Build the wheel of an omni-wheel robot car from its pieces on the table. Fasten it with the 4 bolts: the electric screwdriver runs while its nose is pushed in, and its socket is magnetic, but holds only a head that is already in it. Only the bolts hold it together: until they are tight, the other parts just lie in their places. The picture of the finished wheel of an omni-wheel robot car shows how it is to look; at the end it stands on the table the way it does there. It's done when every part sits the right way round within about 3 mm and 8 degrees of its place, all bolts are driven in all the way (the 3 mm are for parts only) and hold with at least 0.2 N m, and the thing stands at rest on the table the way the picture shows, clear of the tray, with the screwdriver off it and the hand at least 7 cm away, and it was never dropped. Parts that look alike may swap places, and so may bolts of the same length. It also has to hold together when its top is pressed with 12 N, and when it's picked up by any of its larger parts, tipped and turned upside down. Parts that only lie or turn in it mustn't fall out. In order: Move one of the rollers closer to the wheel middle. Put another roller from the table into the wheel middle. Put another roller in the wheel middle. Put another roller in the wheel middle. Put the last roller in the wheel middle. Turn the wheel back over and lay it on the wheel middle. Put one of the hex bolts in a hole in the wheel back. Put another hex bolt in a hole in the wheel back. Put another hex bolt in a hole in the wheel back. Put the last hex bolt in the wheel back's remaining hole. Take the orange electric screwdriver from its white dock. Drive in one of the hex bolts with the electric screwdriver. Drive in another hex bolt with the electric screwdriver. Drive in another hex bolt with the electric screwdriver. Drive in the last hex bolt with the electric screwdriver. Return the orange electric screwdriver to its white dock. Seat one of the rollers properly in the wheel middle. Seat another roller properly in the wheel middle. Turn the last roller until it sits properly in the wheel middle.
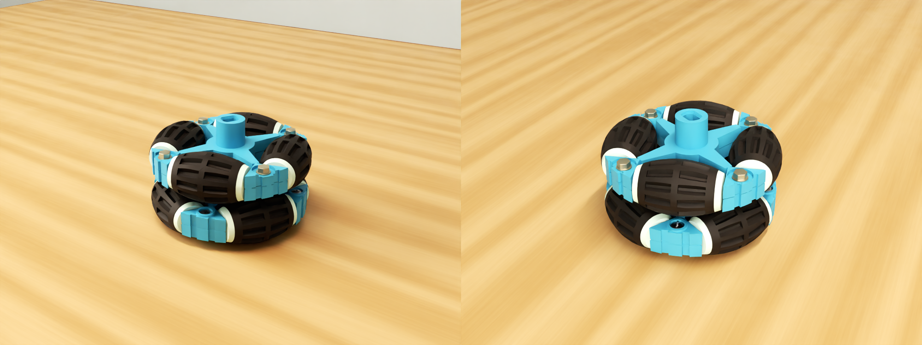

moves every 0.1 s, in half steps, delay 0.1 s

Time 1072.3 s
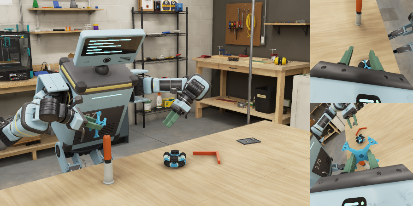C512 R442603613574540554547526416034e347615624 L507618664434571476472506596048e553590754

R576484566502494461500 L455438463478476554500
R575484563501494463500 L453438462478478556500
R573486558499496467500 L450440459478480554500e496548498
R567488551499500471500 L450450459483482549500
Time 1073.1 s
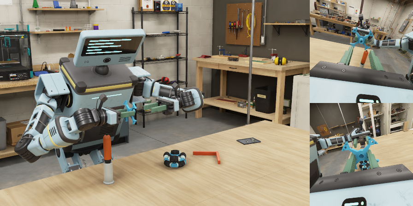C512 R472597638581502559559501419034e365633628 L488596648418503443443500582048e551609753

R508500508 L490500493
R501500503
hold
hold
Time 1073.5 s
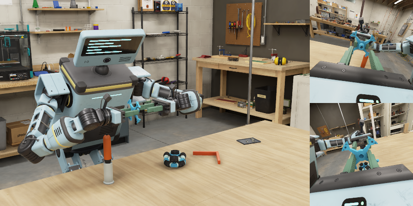C512 R475597640581500558558500419034e367634628 L485595645419500442442499581048e550611750

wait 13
L498500499500500500494
L490502493
L478502486500502500492
L471502481502504501500
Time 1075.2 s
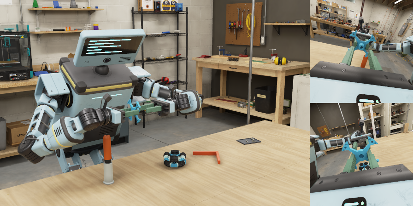C512 R475597640581500558558500419034e367634628 L483596644418500442442499582038e550611749

L471500481
L475500482
R500500500 L480500487
L490500493
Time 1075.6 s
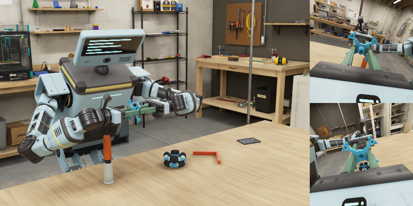C512 R475597640581500558558500419034e367634628 L477596640417501444444498583038e548611743

hold
L500500500
L500500500500502500491
hold
L500500500500500500500
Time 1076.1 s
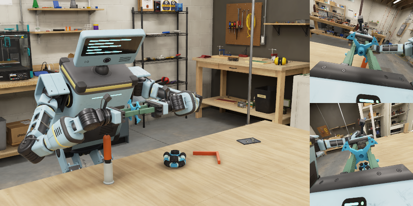C512 R475597640581500558558500419034e367634628 L476596640417501444444498583031e547611742

hold
L499500502500500500471
hold
hold
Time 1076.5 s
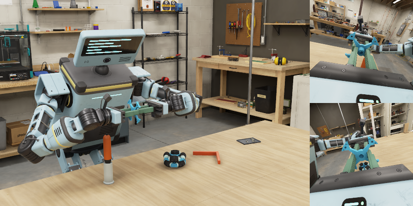C512 R475597640581500559559500419034e367634628 L476596640417501444444498583019e547611742

hold
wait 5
R501500498500500500516
hold
L500500500
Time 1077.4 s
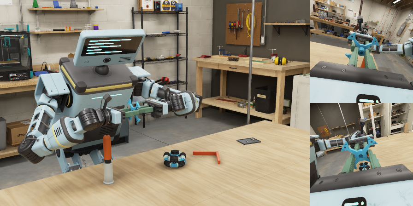C512 R475597640581500559559500419046e367634628 L476596640417501444444498583019e547611742

hold
hold
R490500493
R477500483
R465500476
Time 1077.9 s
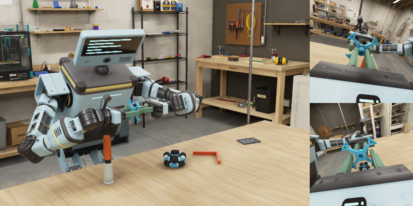C512 R474597639581500559559500419050e367634628 L476596640417501444444498583019e547611742

R460500472
R464500473
R470500478
R483500488500500500500
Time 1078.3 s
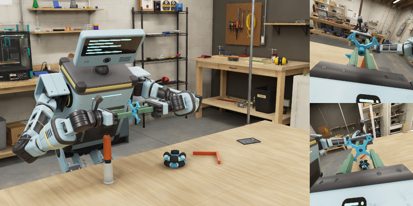C512 R467597634581500558558500419050e361633629 L476596640417501444444498583019e547611742

R493500495
hold
hold
hold
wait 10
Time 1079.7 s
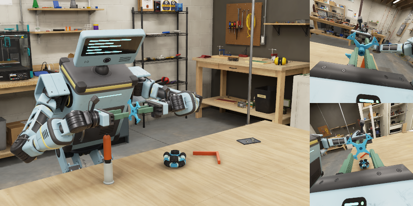C512 R464597632581500558558500419050e359633629 L476596640417501444444498583019e547611742

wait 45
L508500506501500498500
L524502515501500494500e512484523
L538512528502500486500
L547532538504502471500
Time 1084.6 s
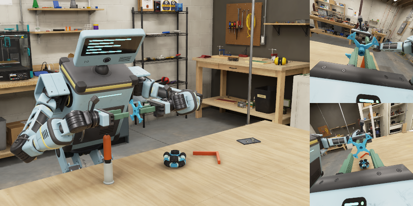C512 R464597632581500558558500419050e359633629 L480596642417504444444500583019e548609744

L550554546508504458500
L550568550509506445500
L550576550512510438500
L550578550514512434500
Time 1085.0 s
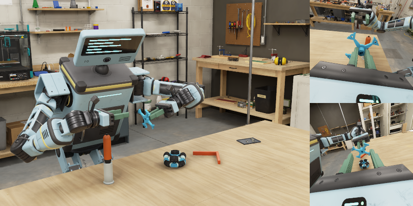C512 R464597632581500558558500419050e359633629 L490609653422535448449514585019e553600755

L548576550516514435500e504442515
L546572549517518437500
L544570548518522438500
L547570547520524439500
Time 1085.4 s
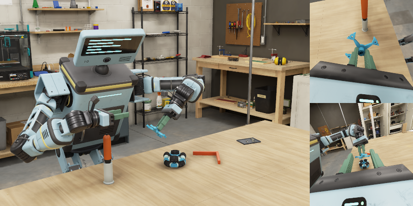C512 R464597632581500558558500419050e359633629 L500625664444574463470524592019e554589758

L549572548522524440500e493466482
L550570550525526443500
L552566551524524450500
L547560547523522458500
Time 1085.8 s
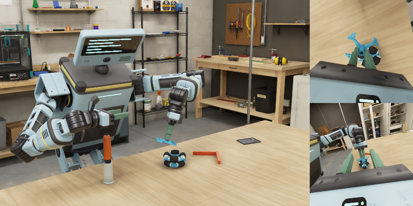C512 R464597632581500558558500419050e359633629 L511641675477596486498514599019e553582755

L537552540519518467500
L529542533514512478500e497496492
L521528522508508486500
hold
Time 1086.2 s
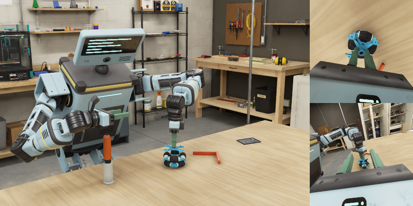C512 R464597632581500558558500419050e359633629 L519652683498600500511500599019e552581752

L499502502
hold
hold
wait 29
L500504500
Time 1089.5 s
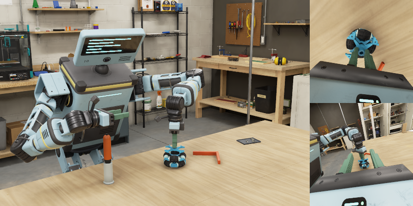C512 R464597632581500558558500419050e359633629 L519653684499600500512500599019e552581752

L500508500
L501510498
L500510500
L500510500
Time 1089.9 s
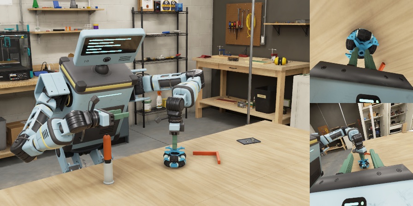C512 R464597632581500558558500419050e359633629 L519655683499600500512500599019e552582752

L500510500
L500510500
L500510500
L500510500
